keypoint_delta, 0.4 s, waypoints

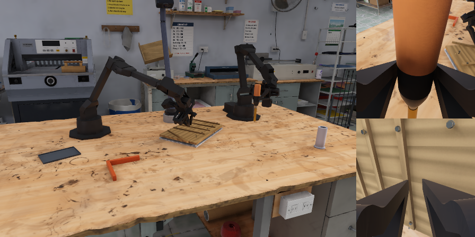R 55 392 1191, 23 85 47, -47 52 -71, 13. L 393 275 1255, -61 31 -72, -76 0 65, 30. Camera 1230, 0 29 96, 100 -1 0

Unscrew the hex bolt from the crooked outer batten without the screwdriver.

R513493501498517476476507492 L500500500508500493492500507
